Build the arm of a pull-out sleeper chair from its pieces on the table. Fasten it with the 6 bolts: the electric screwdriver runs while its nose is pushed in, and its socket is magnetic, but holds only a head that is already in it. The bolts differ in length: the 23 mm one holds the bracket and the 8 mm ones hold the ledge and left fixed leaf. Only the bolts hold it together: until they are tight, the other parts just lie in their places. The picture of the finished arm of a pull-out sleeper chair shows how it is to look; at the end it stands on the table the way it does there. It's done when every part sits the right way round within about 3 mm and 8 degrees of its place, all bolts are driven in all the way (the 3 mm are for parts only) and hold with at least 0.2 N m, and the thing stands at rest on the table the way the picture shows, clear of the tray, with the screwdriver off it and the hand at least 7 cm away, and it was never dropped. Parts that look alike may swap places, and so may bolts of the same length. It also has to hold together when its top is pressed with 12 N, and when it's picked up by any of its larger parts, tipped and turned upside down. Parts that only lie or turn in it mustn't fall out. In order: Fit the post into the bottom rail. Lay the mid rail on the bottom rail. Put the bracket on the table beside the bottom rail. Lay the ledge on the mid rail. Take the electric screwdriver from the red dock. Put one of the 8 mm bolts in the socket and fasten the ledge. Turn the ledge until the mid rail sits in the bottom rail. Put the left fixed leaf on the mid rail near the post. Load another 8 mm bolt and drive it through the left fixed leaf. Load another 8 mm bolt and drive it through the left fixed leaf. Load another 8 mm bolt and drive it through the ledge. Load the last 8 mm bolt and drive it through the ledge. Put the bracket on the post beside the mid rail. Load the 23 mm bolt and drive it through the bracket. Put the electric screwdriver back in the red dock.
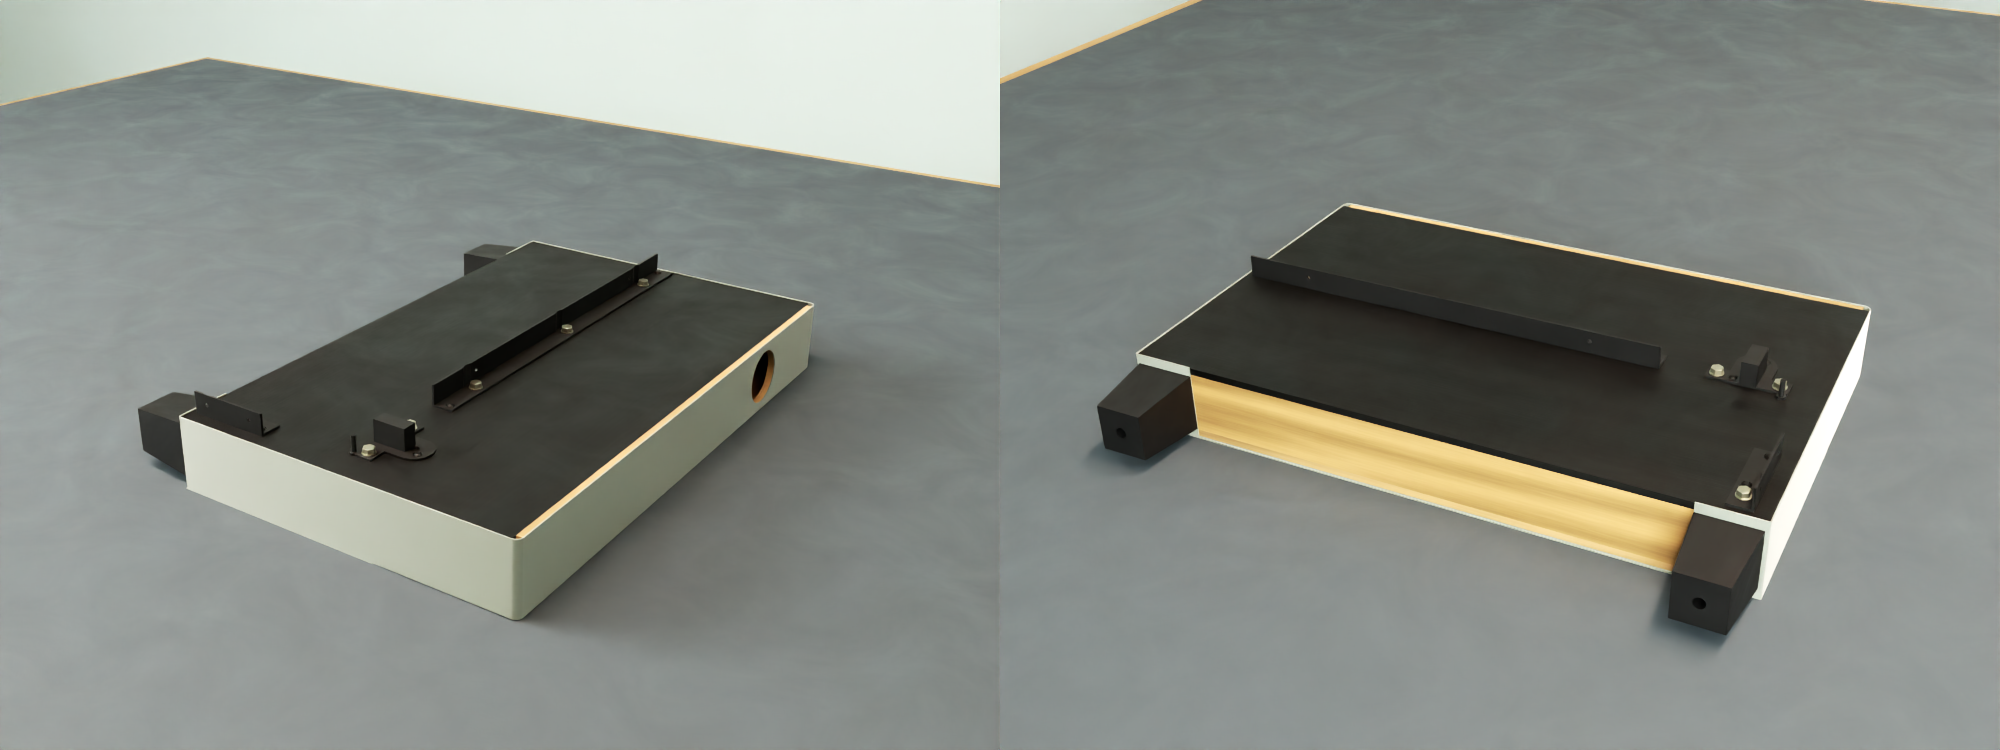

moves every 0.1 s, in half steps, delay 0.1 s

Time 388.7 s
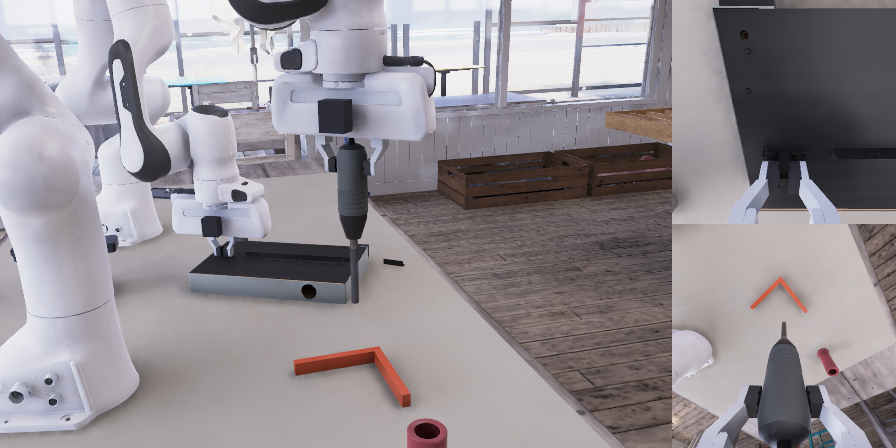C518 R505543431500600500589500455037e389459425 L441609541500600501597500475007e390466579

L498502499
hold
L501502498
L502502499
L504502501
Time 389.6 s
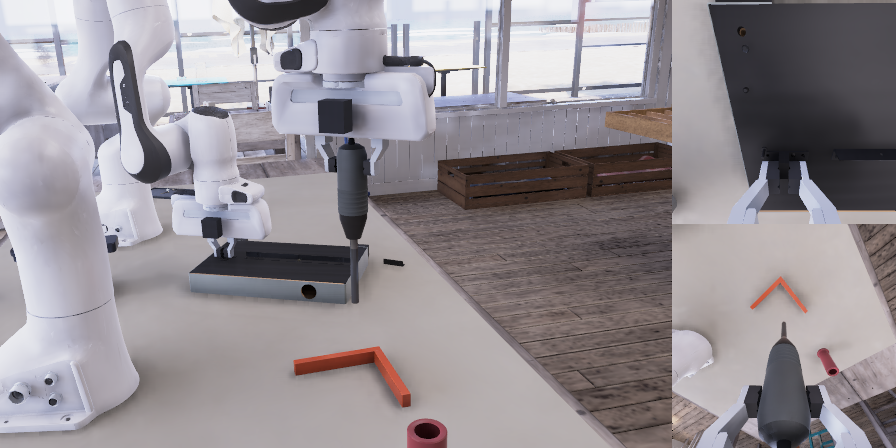C518 R505543431500600500589500455037e389459425 L441610540500600501597500474007e390466579

L498502501500490500500
L498502501502490501500
L498504499
L500504500499506502500
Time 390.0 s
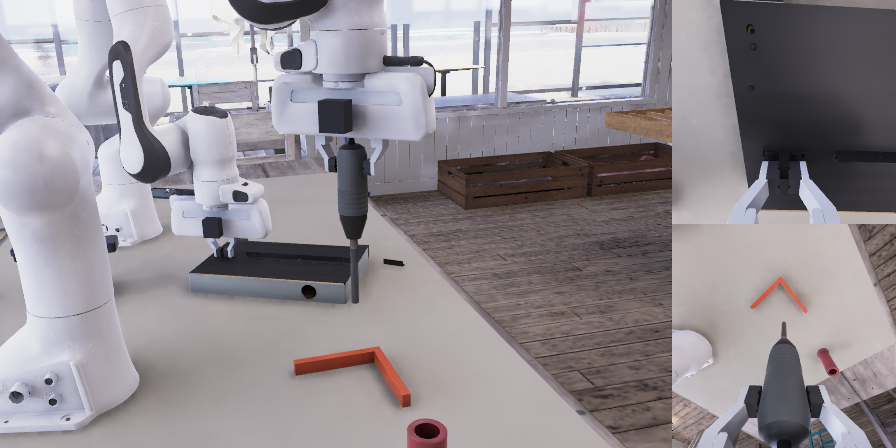C518 R505543431500600500589500455037e389459425 L441609540500600500598500479007e390466579

L500504500500518500500
L500504500500518500500
hold
L500504500500500500500
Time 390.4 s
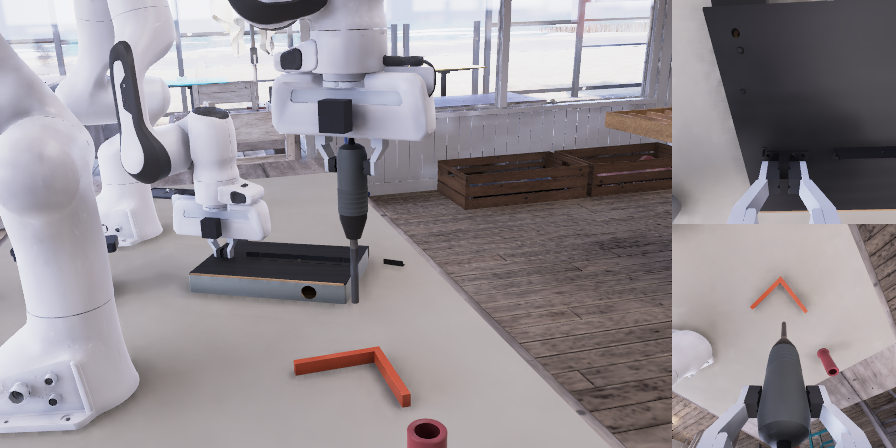C518 R505543431500600500589500455037e389459425 L441610540500600501596500471007e390466579

L500504500500492500500
L500504500500492500500
hold
hold
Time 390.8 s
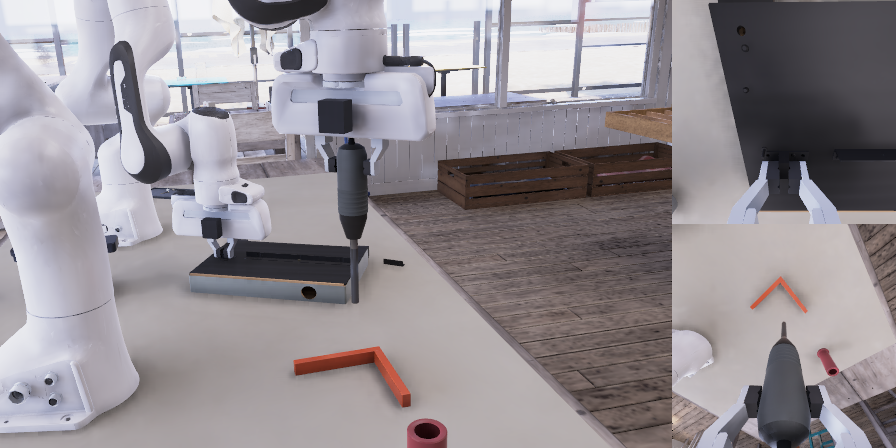C518 R505543431500600500589500455037e389459425 L441610540500600500597500474007e390466579

hold
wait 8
L500500500500500500515
L500500500500500500506
hold
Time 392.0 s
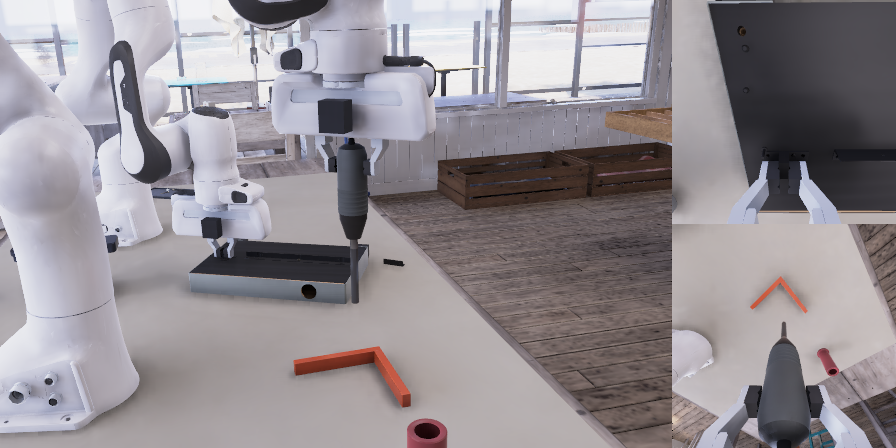C518 R505543431500600500589500455037e389459425 L441610540500600500597500474007e390466579

L500500500
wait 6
L500498500
L500492500
L500484500
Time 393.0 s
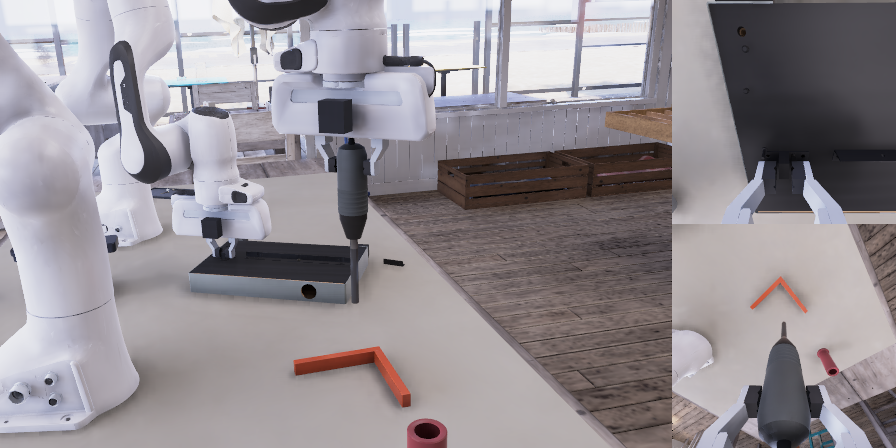C518 R505543431500600500589500455037e389459425 L441610541500600500597500474013e390466579

L500470500
L500458500
L500462500
L499476502
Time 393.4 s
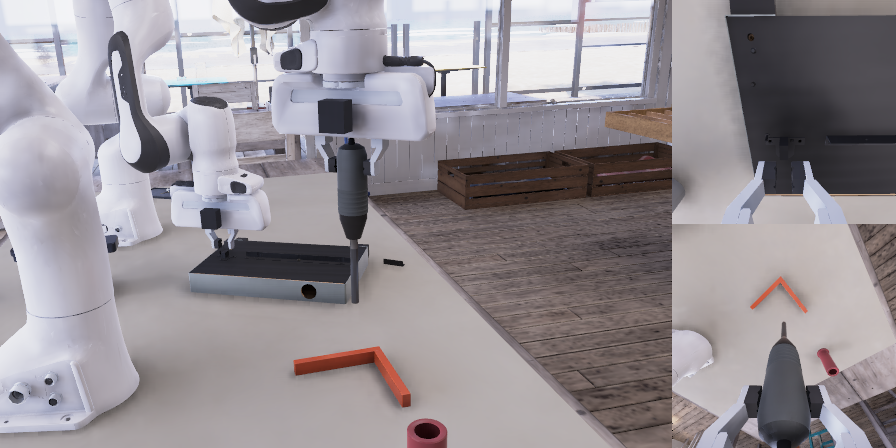C518 R505543431500600500589500455037e389459425 L441604540500600500597500474013e388463585

L499488502
hold
hold
hold
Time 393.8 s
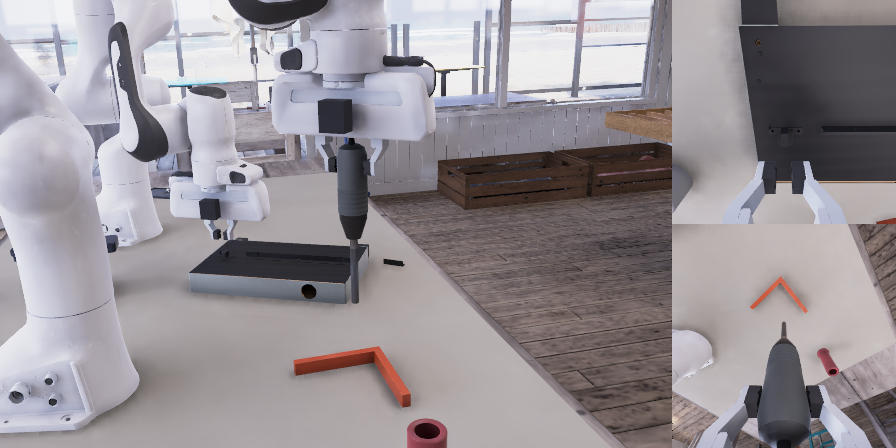C518 R505543431500600500589500455037e389459425 L441600541500600500597500474013e387461589

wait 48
L506500508500496500500
L513500522500490500500
L525502544500480500500
L536504566500470500500
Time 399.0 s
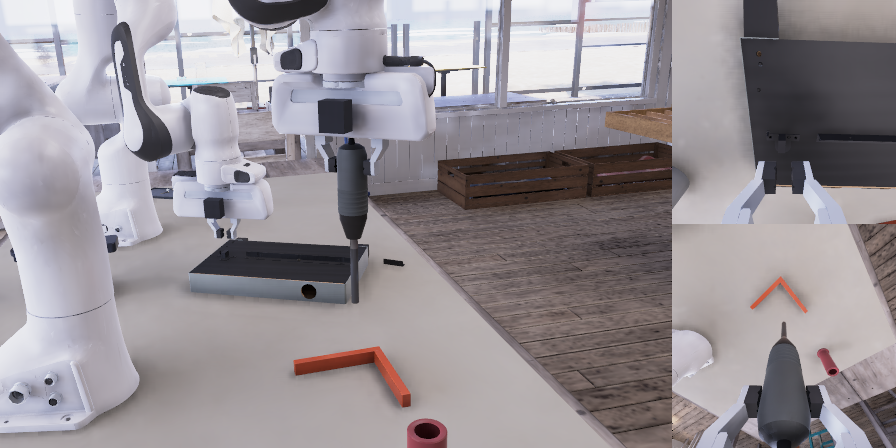C518 R505543431500600500589500455037e389459425 L443600544500600500598500479013e387461589

L545504580500464500500
L547502587500462500500
L549502588500462500500e513500512
L548504590502462501500
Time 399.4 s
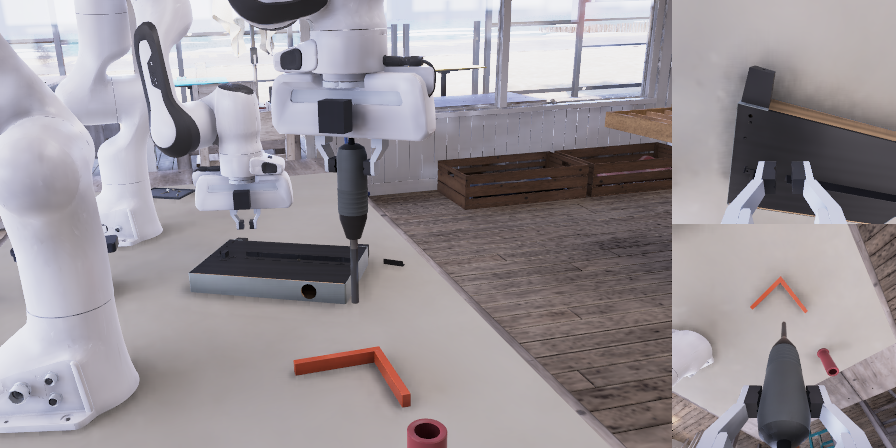C518 R505543431500600500589500455037e389459425 L451601558500600500600500502013e390461593

L545506589502462501500
L542506590500462500500
L534504590500462500500
L530504591502462501500
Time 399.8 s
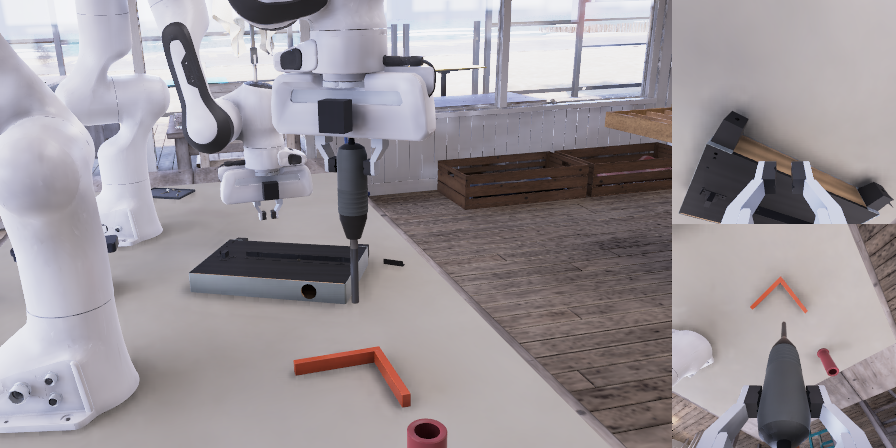C518 R505543431500600500589500455037e389459425 L461602580499600500594501533013e394461595

L526504590502462499500
L521504591502462499500
L516504593500460500500
L511504596500460500503e517506507
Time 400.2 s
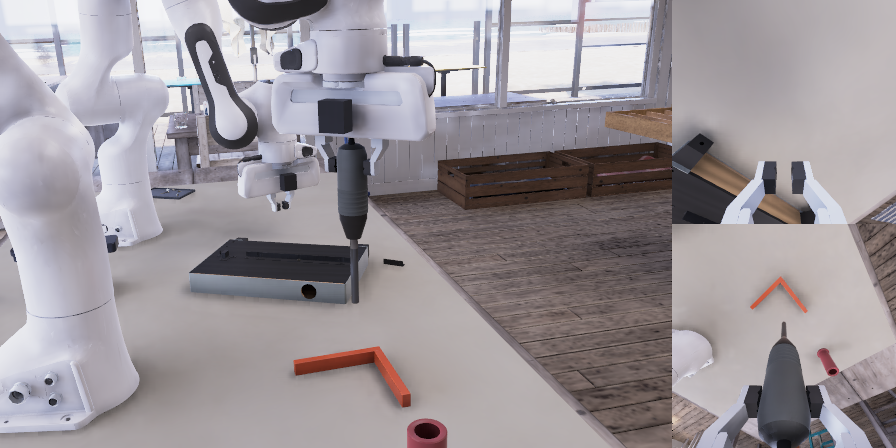C518 R505543431500600500589500455037e389459425 L466603599499600500581501558013e397461598

L505504599502462501500
L501504598502462501500
L496504598501462498496
L493504597501462498500
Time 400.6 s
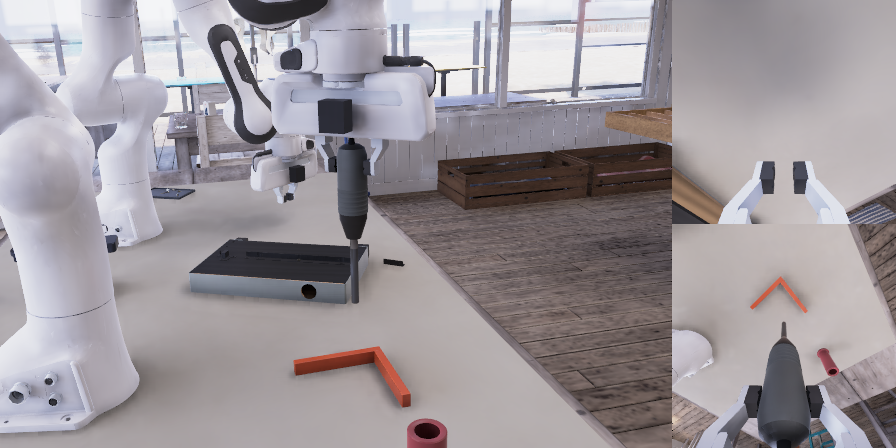C518 R505543431500600500589500455037e389459425 L467603620499600500561501579016e401462601

L487506596502462501500
L481506594502462501506e520508510
L475504593500462500500
L469504591500462500500
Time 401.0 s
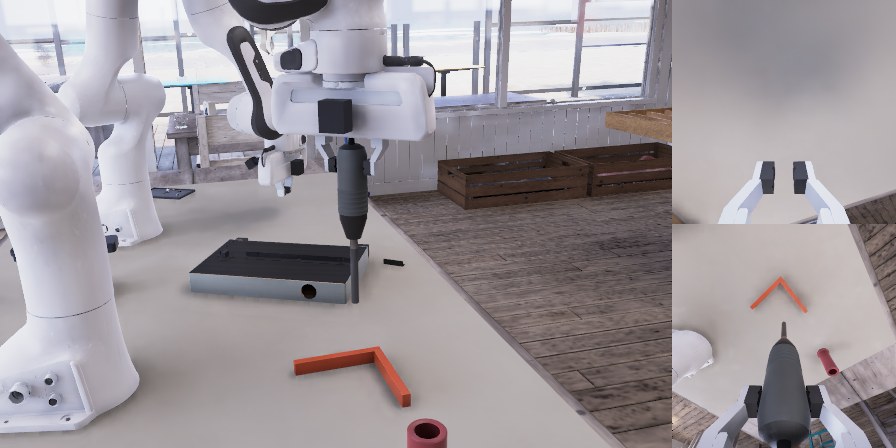C518 R505543431500600500589500455037e389459425 L465604637499600500540501592016e405463604

L464504590502460501500
L460504587502460501500
L454504585502462501500e514506518
L451504584500462500500
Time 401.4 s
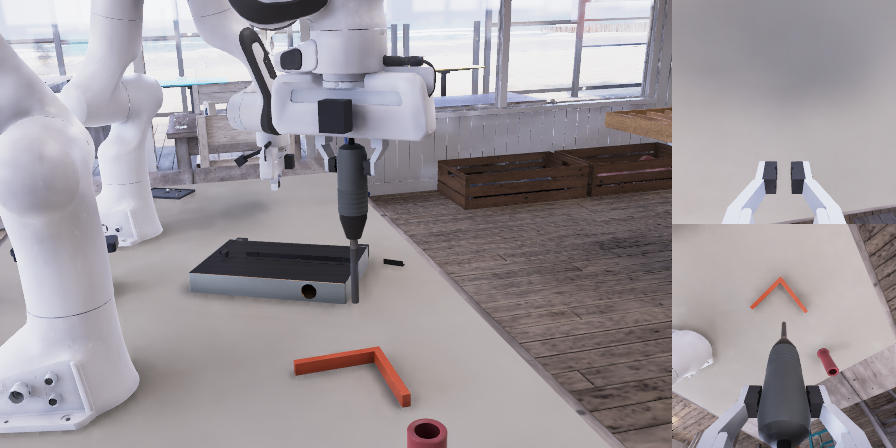C518 R505543431500600500589500455037e389459425 L456605659500600500509500600012e407464609

L445504581500462500500
L441502580500460500500
L438504577502460501500e515508521
L435504574502462501503
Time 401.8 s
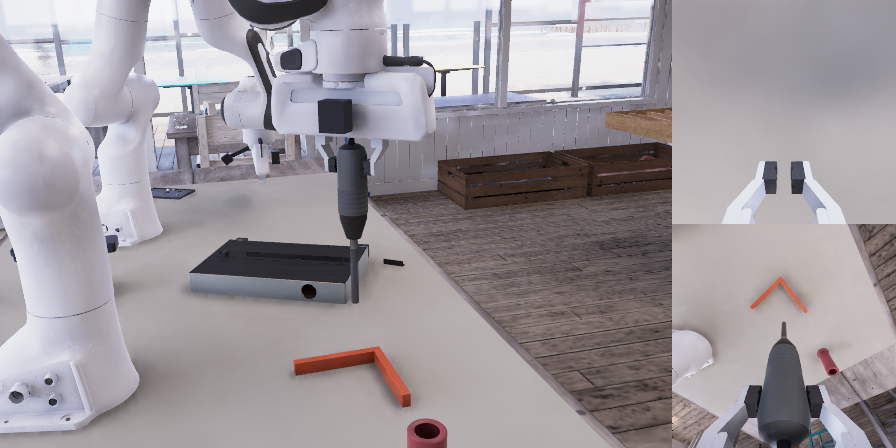C518 R505543431500600500589500455037e389459425 L444606676500600499480501598012e410465615

L432506569500462500500
L429506566500460500500
L426506559500462500496
L423504556502462501500e514512526
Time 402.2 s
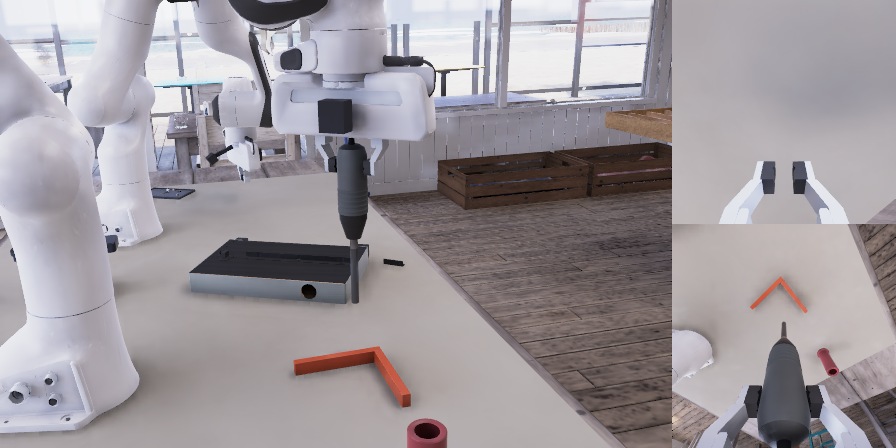C518 R505543431500600500589500455037e389459425 L432607689500600499456501590015e413467621

L418504552501462502500
L415504546499462502500
L412504541500460500500
L411504538502460501500
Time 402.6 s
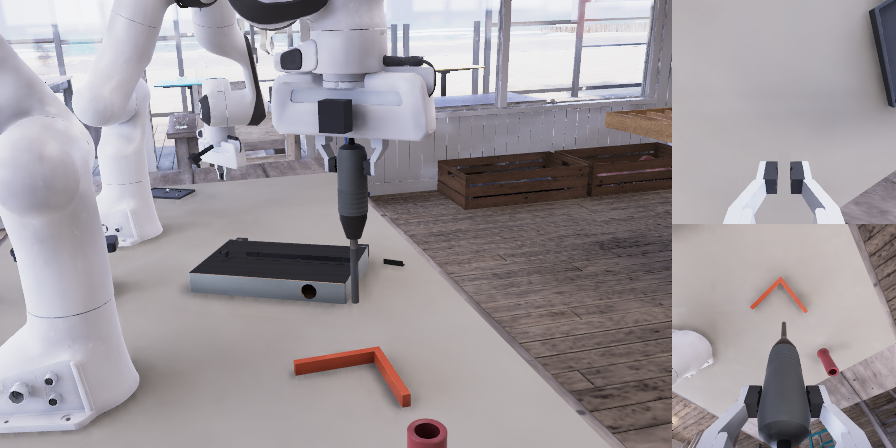C518 R505543431500600500589500455037e389459425 L412608701500600499430501572011e415469627

L408504535502462501500
L408502535500462500500e504514538
L408502535500460500500
L408504535500462500500
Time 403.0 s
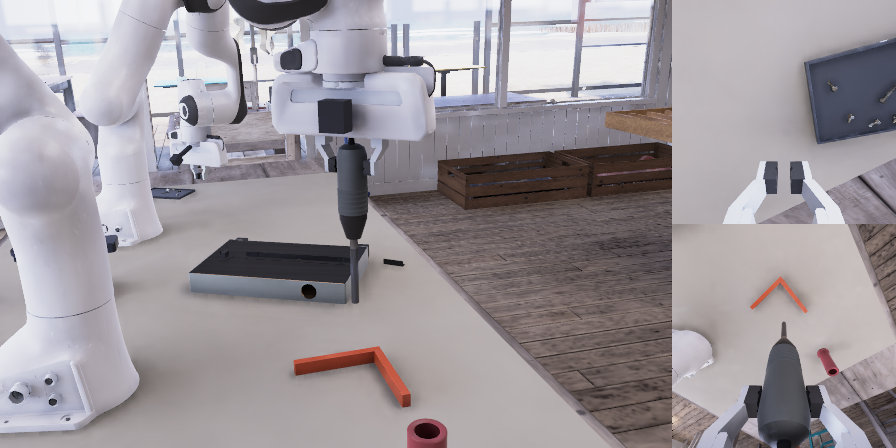C518 R505543431500600500589500455037e389459425 L393609708500600499413500549011e415472635

L422512527500468500500
L445518520500478500500
L470520511499488502500
L488516505
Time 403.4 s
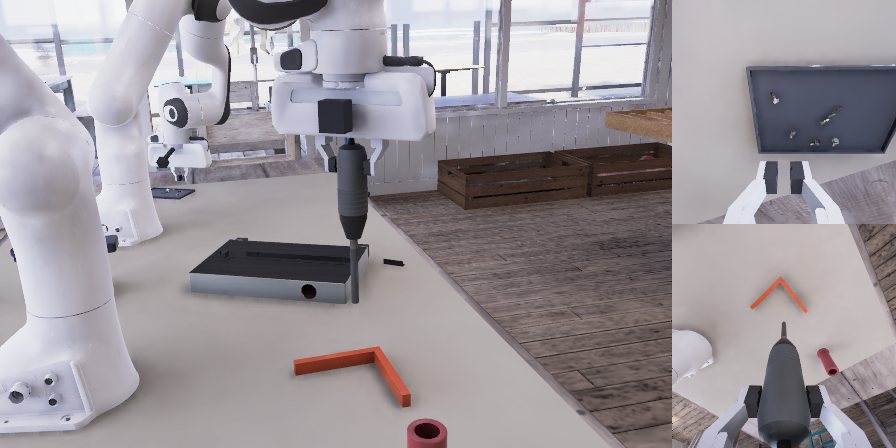C518 R505543431500600500589500455037e389459425 L379611713501600499405501530011e415476645

hold
L500504500
hold
hold
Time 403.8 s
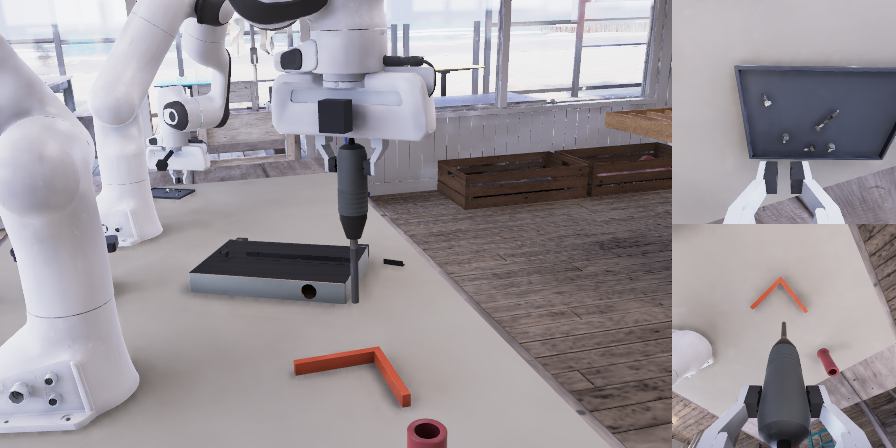C518 R505543431500600500589500455037e389459425 L378613714500600499404500528011e417478647

hold
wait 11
L500504500
L500508500500502500500
L500510500500504500500
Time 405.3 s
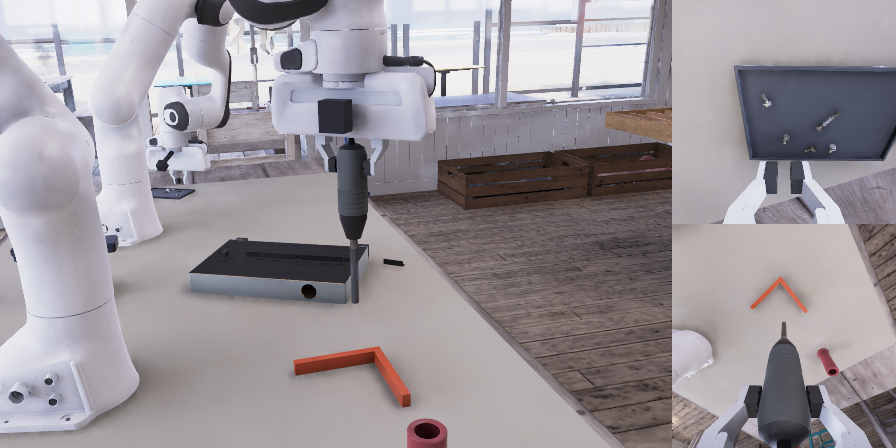C518 R505543431500600500589500455037e389459425 L378614714500600499404500529011e417478647

L500510500
L502510501
L502510501
L500508500500502500500
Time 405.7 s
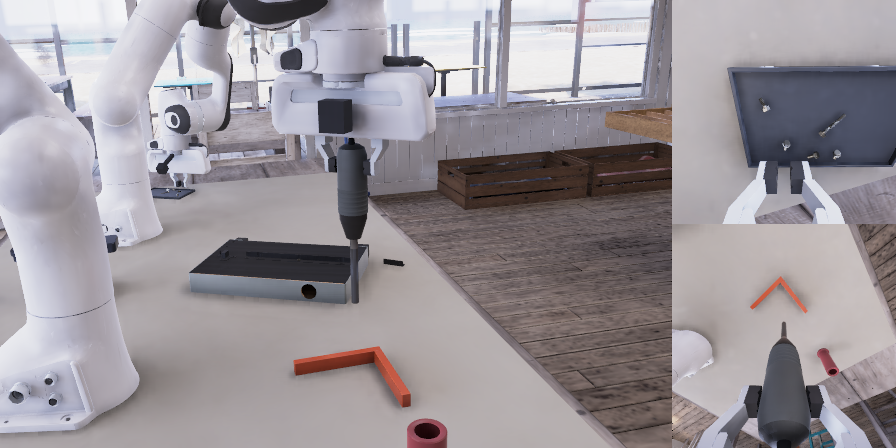C518 R505543431500600500589500455037e389459425 L378616714500600499405500530011e417480649

L498508499
L500508500
L500508500
L500506500
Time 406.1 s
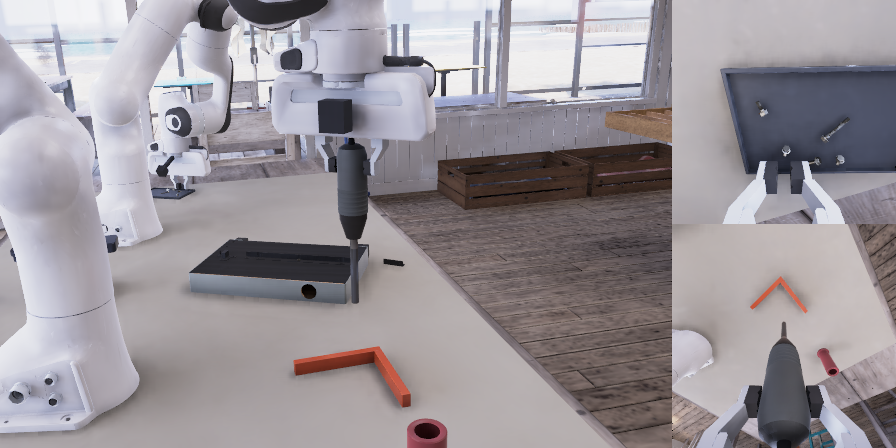C518 R505543431500600500589500455037e389459425 L378618714500600499405500531011e418481650

L500504500
L500504500
hold
L500502500
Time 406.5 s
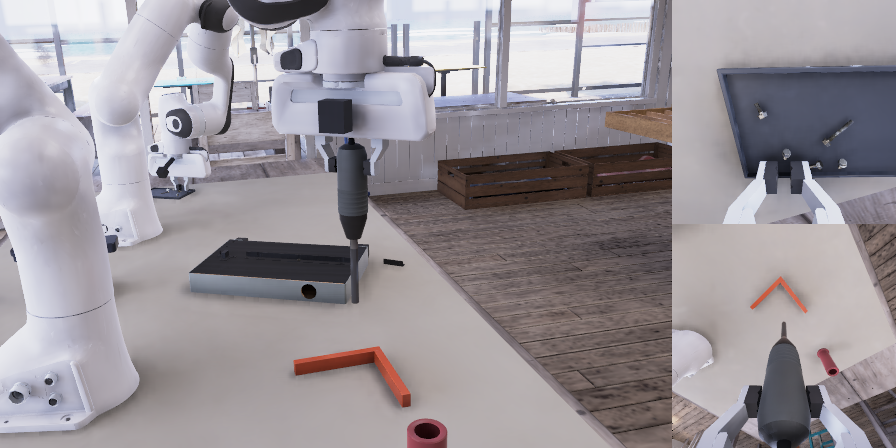C518 R505543431500600500589500455037e389459425 L378619714500600499405500531011e418482651

L500502500
hold
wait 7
L500500500500500500497
hold
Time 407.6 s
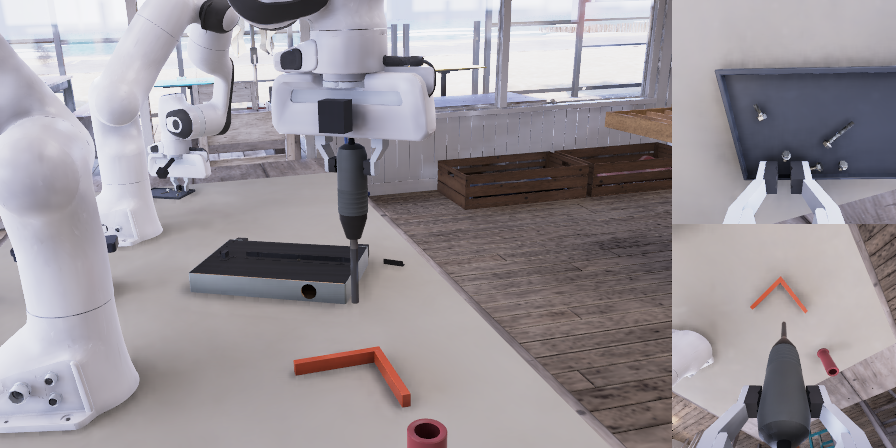C518 R505543431500600500589500455037e389459425 L378619714500600499405500531011e419482651

hold
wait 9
L499500498
L499500496
L499500496
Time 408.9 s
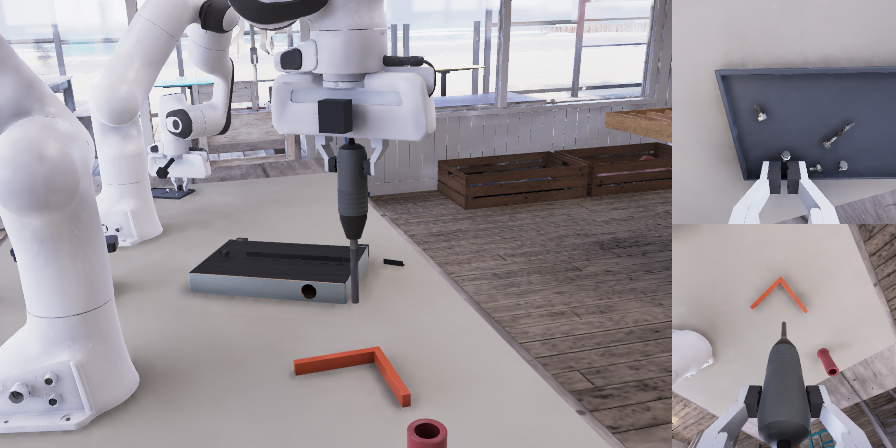C518 R505543431500600500589500455037e389459425 L378619714500600499405500531005e418482651

hold
hold
L500502500500500500497
hold
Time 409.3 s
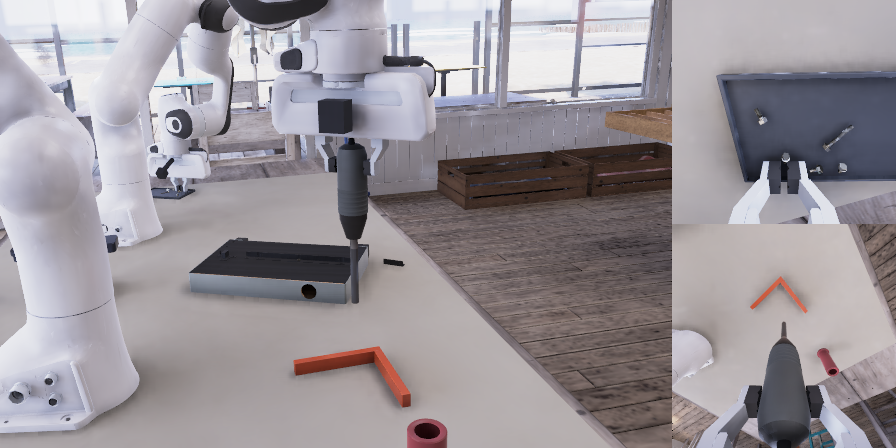C518 R505543431500600500589500455037e389459425 L378619713500600499405500531005e418482651

hold
hold
hold
hold
L500500500500500500506
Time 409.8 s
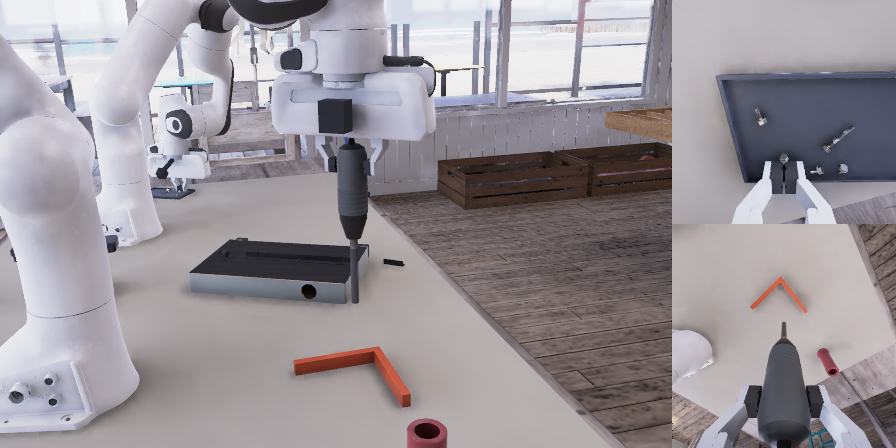C518 R505543431500600500589500455037e389459425 L378619713500600499405500531002e418482651

hold
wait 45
L500496500
L498490499
L501480498e498488483
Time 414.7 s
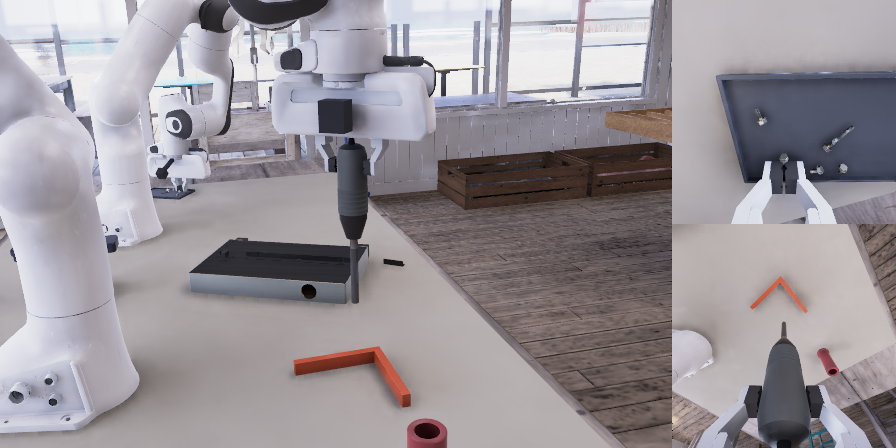C518 R505543431500600500589500455037e389459425 L378619713500600499405500531002e418482651

L507466498
L524462494496500501500
L550470482489500503500
L576484471484500506500
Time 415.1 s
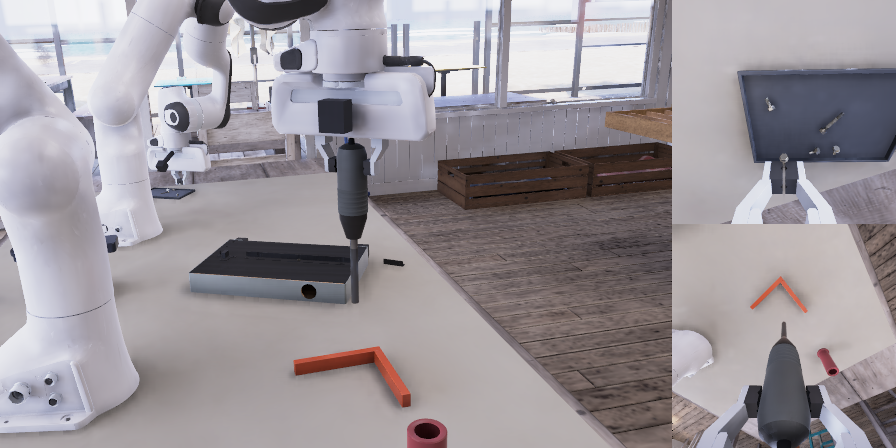C518 R505543431500600500589500455037e389459425 L379613713500600498405501531002e417477646

L592488467481500507500
L595490463480500507500e529504446
L595490461478502506500
L596492459478502506500
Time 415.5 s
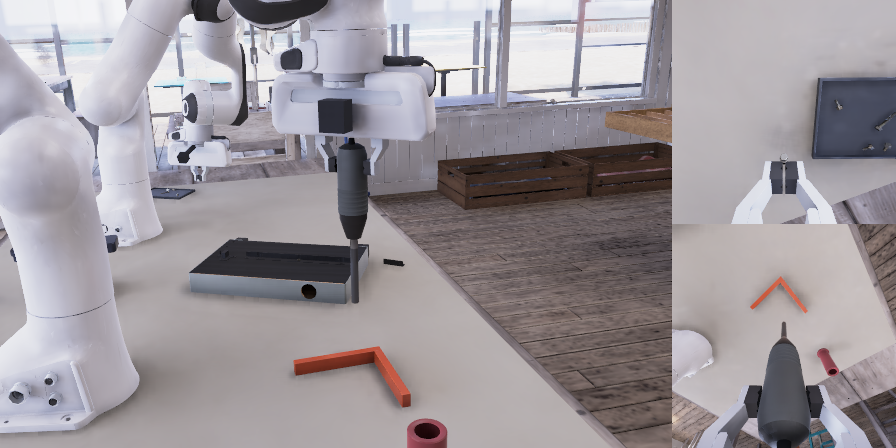C518 R505543431500600500589500455037e389459425 L397610706495599486405500530002e421476634

L592492456478500506500
L589492453478500506500
L586492449478500504500
R498498506 L583492444478500504500e509504475
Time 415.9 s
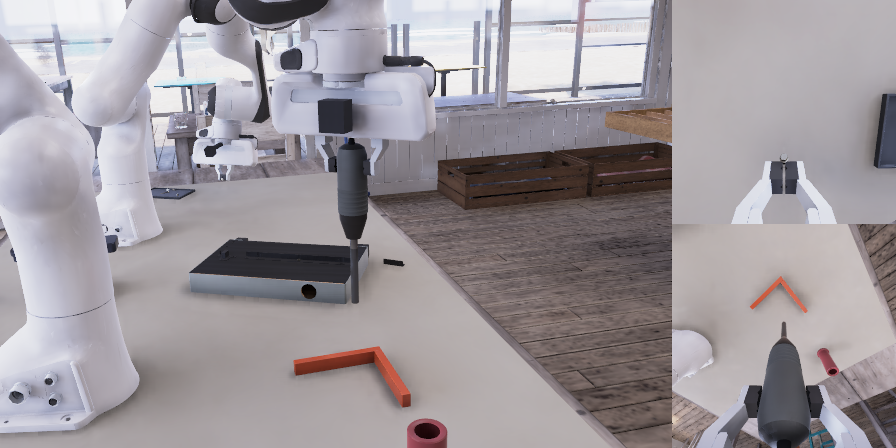C518 R505543431500600500589500455037e389459425 L417608697490595471405499530002e424477626

R493496517 L581490439478500504500
R484496535 L576488431478500506500
R476494560 L574488427478500504500
R468492580 L568490423478502504500
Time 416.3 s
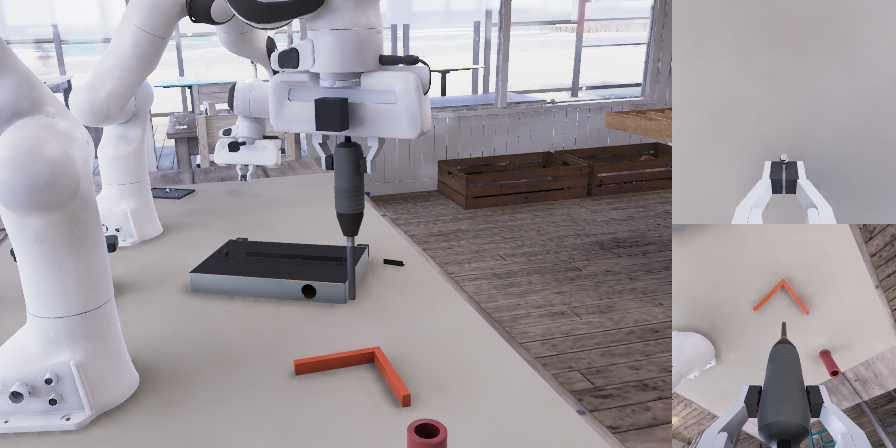C518 R503543435500600500589500455037e388459425 L433606684486589457405499530002e425477621

R463492592 L564492422478500504500e505504483
R461492593 L561492419478500506500
R462492595502500501500 L558492416478500506500
R462492595 L552490413478500504500
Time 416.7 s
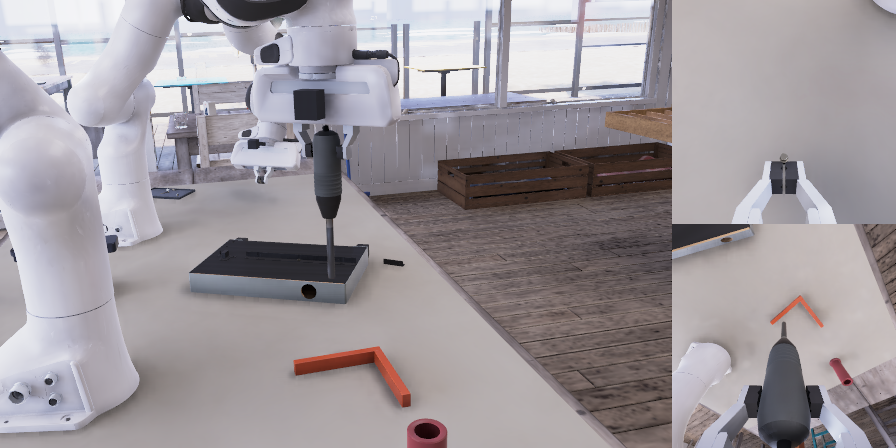C518 R497542450500600499589500455037e383461424 L446604669482582446405500531002e426477617

R460492595 L545488409478500504500
R460492595 L539488407478500504500e500500484
R460494595 L536488404478500506500
R462494595 L530488403478498506500
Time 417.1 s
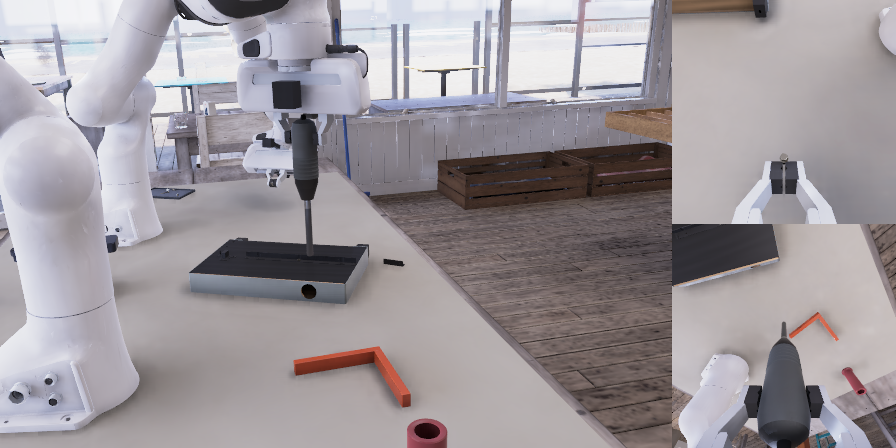C518 R488540470500600500589500454037e381461423 L456602650478572434405499531002e425476614

R462494595 L525488399476498504500
R461494597 L519488397476500504500
R461494597 L515488398478500506500e499500481
R462494597 L510490401478498506500
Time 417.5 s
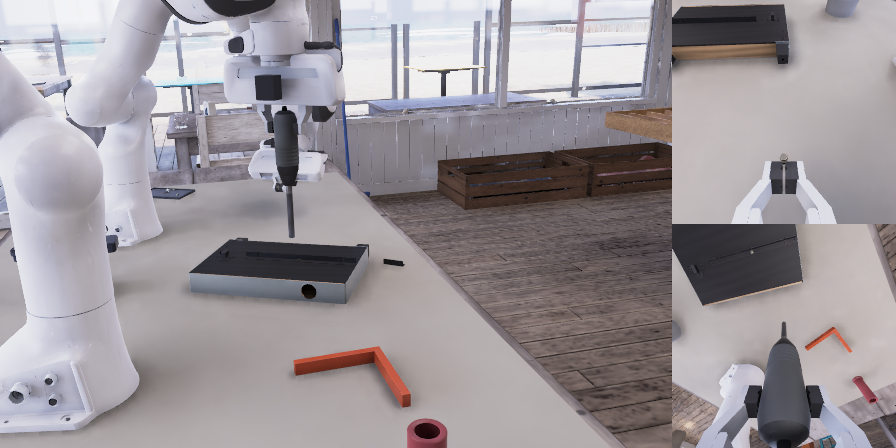C518 R479540493500600500589500454037e384460425 L462599627474558422405500531002e425476611

R462492597502500501500 L502492401478498506500
R462492595 L496490400478498504500
R462492595 L492490398478500504500
R463492598 L488488399478500506500e497500479
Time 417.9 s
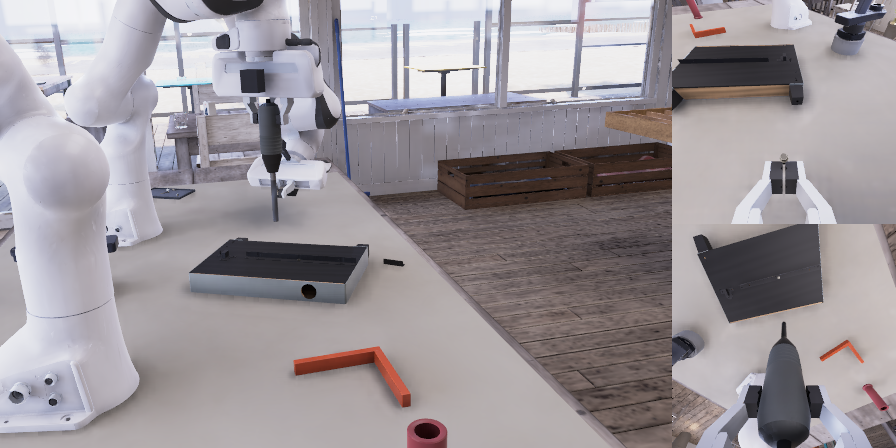C518 R472539510500600500589500454037e389458430 L463597608472546415405499531002e424476607

R463492598 L481490400478500506500
R462492595 L474490402478498506500
R460492595 L472490403478498506500
R460492595500502500500 L470490403480498505500
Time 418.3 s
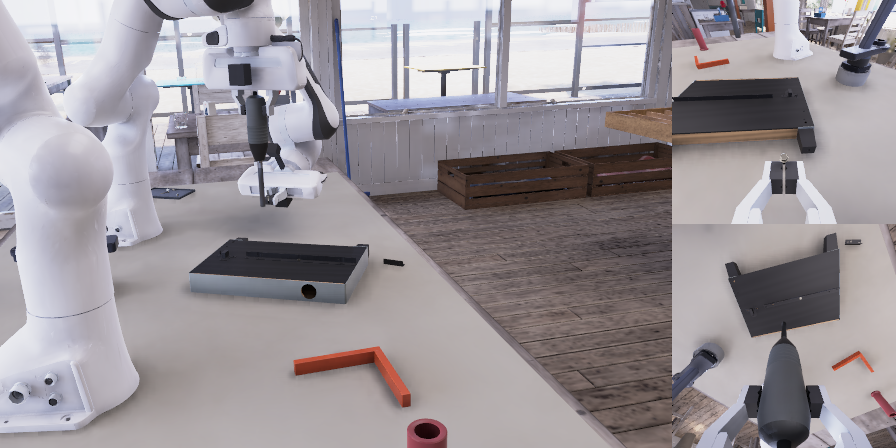C518 R464538530500600499589500454037e396456437 L460595587470531410405500531002e423476603

R461494597 L469492407480500505500e497504472
R465496592502500501500 L472492418482500506500
R471500579 L479494440486500505500
R478506558 L488496466491498502500
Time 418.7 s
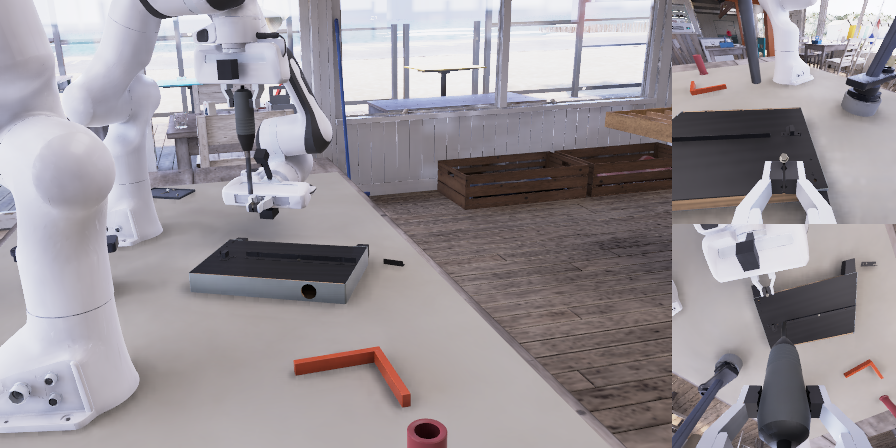C518 R455537553500600499588499453037e405456447 L453593565469514406405500531002e423476598

R489518532 L495500486
R497522512
R499516502
R500508500
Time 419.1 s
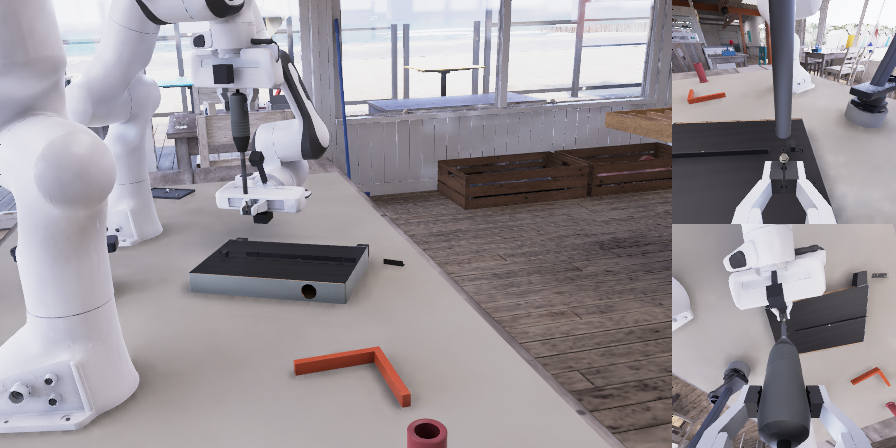C518 R451540561500600500588500453037e410456453 L451592560470510405405500531002e423477597

hold
hold
hold
hold
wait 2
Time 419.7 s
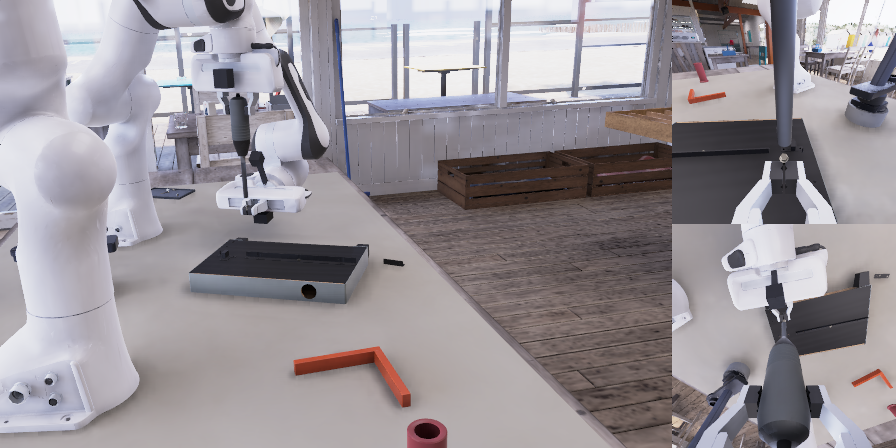C518 R451541561500600500589500453037e410457453 L451592560470510405405500530002e423477597

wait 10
R500502500
R499506498
R499508498
R500508500
R500508500
